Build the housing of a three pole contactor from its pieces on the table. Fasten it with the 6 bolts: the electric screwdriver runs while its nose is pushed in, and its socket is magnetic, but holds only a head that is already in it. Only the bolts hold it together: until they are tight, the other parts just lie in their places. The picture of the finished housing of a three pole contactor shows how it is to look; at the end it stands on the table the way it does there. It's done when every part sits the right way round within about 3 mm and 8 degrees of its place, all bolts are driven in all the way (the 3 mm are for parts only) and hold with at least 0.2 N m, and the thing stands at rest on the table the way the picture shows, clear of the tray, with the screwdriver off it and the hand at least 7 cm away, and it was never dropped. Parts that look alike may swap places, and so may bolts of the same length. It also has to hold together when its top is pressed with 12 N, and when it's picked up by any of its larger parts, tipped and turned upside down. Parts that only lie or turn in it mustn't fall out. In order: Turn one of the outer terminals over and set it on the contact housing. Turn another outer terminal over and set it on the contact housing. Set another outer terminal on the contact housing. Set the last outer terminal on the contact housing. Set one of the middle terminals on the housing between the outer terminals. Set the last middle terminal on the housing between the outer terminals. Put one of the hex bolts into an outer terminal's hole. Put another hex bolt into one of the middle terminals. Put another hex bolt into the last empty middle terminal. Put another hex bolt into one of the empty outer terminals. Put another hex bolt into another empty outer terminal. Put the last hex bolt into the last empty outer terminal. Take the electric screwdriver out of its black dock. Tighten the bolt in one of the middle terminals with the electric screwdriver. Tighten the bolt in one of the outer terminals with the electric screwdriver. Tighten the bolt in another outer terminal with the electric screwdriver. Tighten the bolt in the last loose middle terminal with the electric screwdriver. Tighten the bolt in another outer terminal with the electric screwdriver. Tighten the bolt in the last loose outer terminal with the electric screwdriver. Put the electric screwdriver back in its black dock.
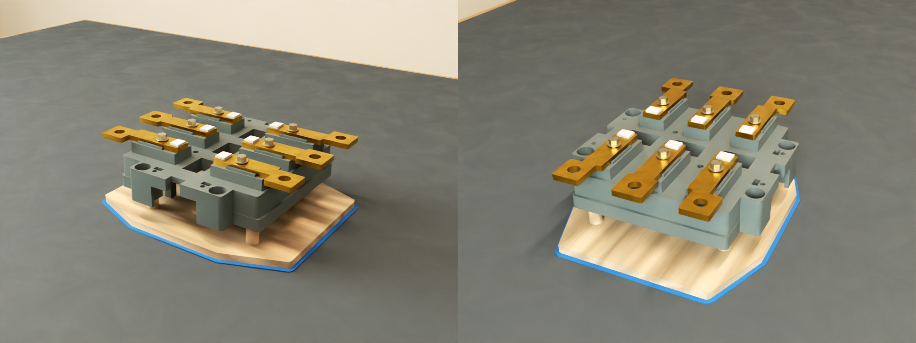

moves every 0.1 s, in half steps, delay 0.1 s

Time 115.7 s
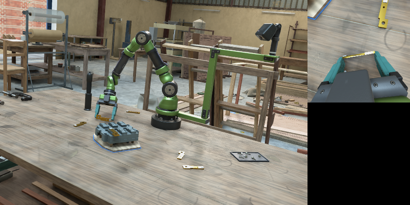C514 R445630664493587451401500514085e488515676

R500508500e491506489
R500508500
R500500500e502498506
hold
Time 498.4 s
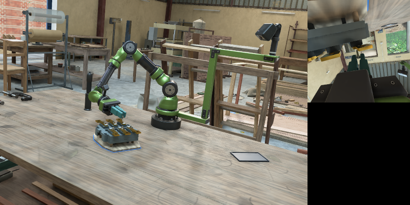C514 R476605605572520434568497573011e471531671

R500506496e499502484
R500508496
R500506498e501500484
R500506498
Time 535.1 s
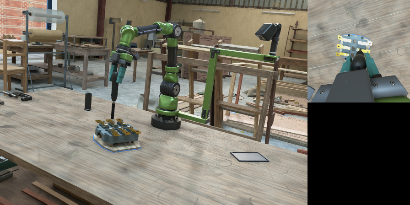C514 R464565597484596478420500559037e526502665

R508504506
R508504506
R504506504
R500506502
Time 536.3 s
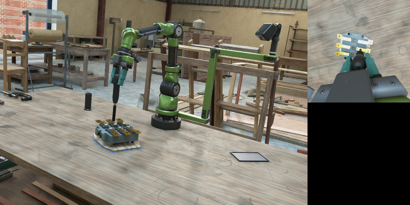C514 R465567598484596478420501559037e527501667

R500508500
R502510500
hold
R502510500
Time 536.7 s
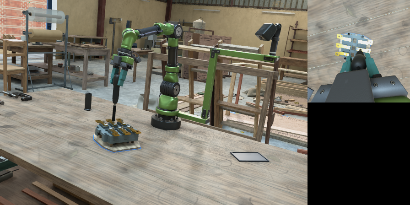C514 R465568598484596478420500559037e527501667

R502510502
R500508502
hold
R500508500
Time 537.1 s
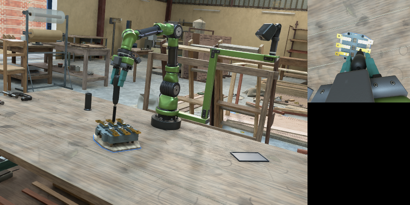C514 R465568598484596478419500559037e527501667

hold
hold
R500508500
hold
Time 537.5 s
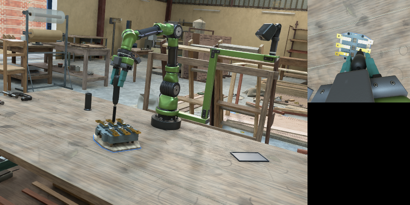C514 R465569598484596478420500559037e527501666

R502510500
hold
R502508502
R500508502
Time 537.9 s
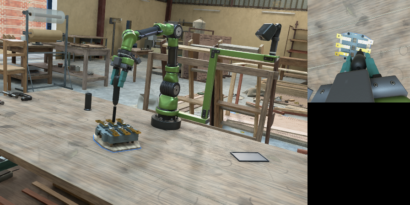C514 R465569598484596478419500559037e527501666

hold
hold
R500510500
hold
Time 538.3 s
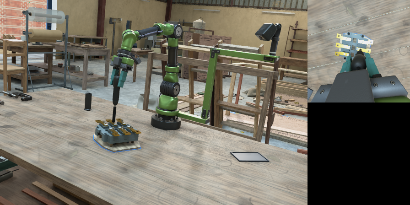C514 R465569598484596478419500559037e527501666

hold
R500508502
R500510502
hold
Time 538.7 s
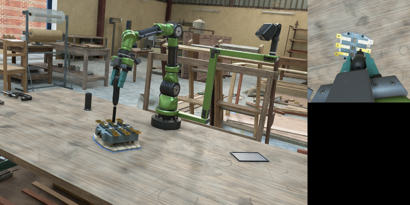C514 R465570598484596478419500559037e527501666

R500510502
hold
R500510500
hold
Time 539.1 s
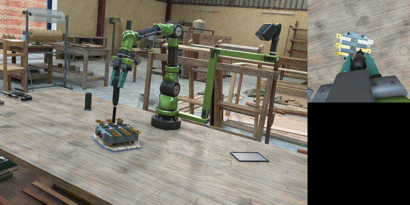C514 R465570598484596478419501559037e527501666

hold
R500510502
hold
R500510500
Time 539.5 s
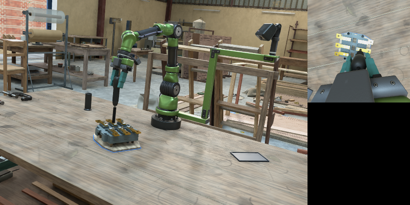C514 R465570598484596478419501559037e527502666

hold
hold
hold
hold
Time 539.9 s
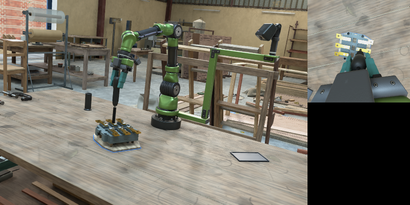C514 R465570598484596478420501559037e527502666

hold
R504512502
R504510502
hold
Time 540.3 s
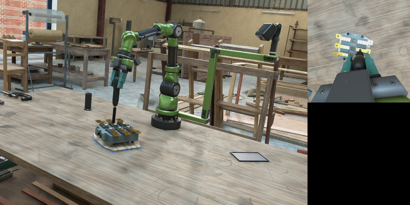C514 R465571598483596478419500559035e527502666

hold
hold
R502508500
hold
hold
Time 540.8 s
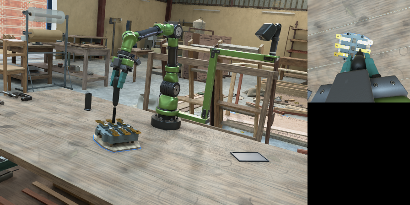C514 R465570598483596478420500559035e527501666

R502504500
R504492500
R500480498
R490466491
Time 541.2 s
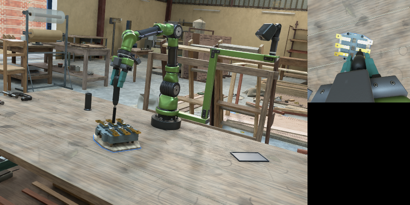C514 R465569598483596478420500559035e527501666

R475460483
R458480472500500498500
R450498467
R459502474
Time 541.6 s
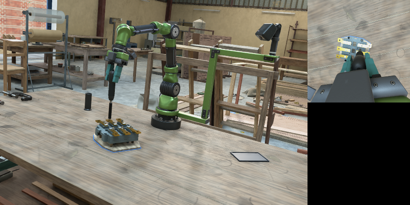C514 R457564593486597479420501559035e520503659

R475500483
hold
R496498498
R500498500
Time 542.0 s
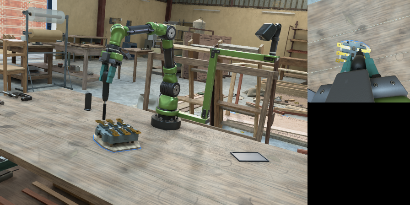C514 R453564590485597479420501559035e518504656

hold
hold
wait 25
R498500508
R495502516
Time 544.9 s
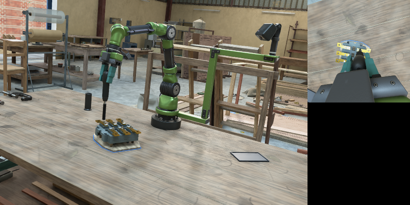C514 R453564591485597479420501559035e518504656

R493506524
R491508525502500498500
R493510518
R498512506
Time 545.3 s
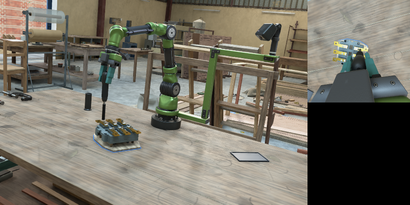C514 R452567596486597479420501559035e518504658

R500508500
R500502500
R502500498
R502498496
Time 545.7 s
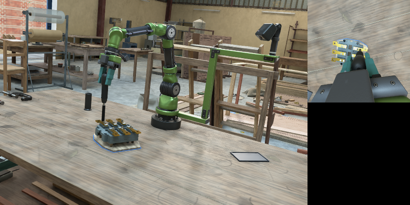C514 R452568596486597479420501559035e518504658

R504498494
R504498494
R504498494
R504498494
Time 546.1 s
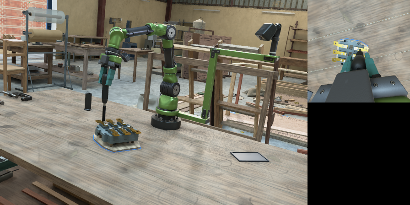C514 R452568595486597480420501559035e518504657

hold
hold
R498494502
R498488502
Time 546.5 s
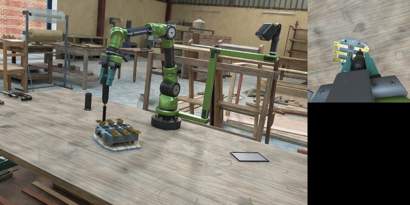C514 R453568594486597480420501559035e518504657

R498484496
R499484486
R501488482
R503492482
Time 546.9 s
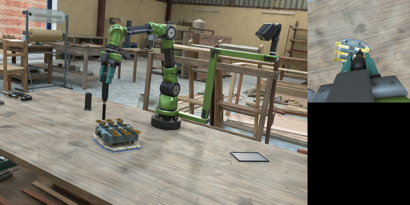C514 R453565592486597480420501560035e517504656

R503494488
hold
hold
R500500500
hold
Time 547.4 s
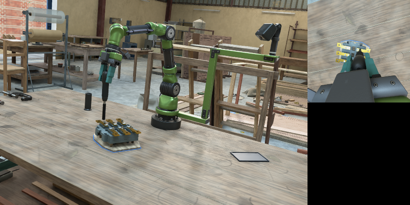C514 R453564590486597479420501559035e517504655

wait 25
R502502504
R504504506
R504504506
R504506506
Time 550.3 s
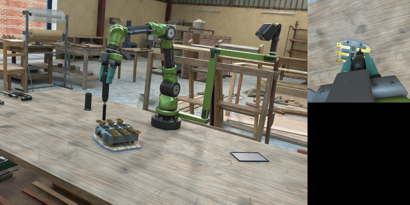C514 R453565591486597479420501559035e518504656

R504506504
R502504502
R500504500
R500504500
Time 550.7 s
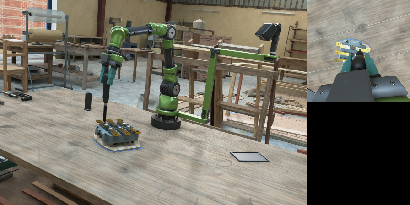C514 R454567592486597479420501559035e518504656

R502504500
R502504500
R500506500
R500506502
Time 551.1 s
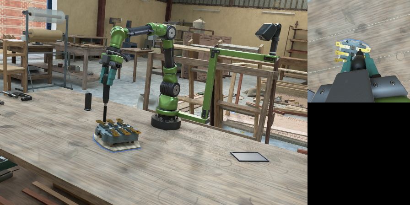C514 R454567592486597479420501559035e518504656

R500508502
hold
R502508502
R500510500
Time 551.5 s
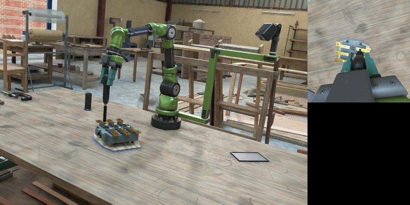C514 R454568592486597479420501559035e518504657

R500510500
R502510500
R502506500
R502508500
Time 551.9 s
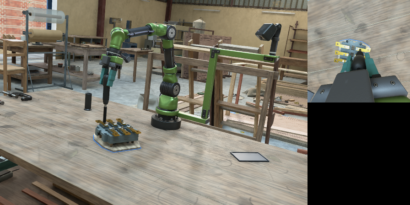C514 R454568592486597479420501559035e518504656

R500508500
R500508500
hold
R500508500
